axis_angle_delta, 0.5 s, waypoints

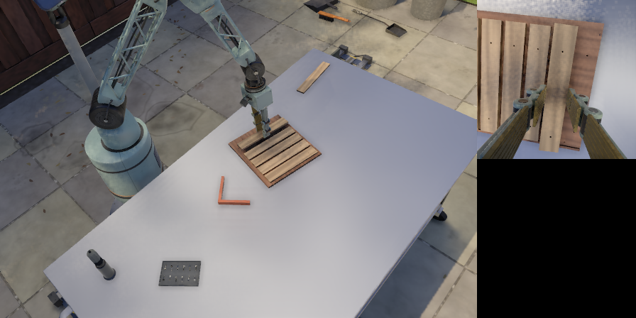R 630 -205 61, 3 -10 -99, -23 97 -10, 41. Base. Camera 230 -1376 1404, 14 61 -78, 93 -34 -10

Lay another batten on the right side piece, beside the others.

position: 0.0 0.0 -0.6; rotation: 0.02 -0.38 0.92 0.1; gripper: 2.5
base: 0.0 0.0 0.0
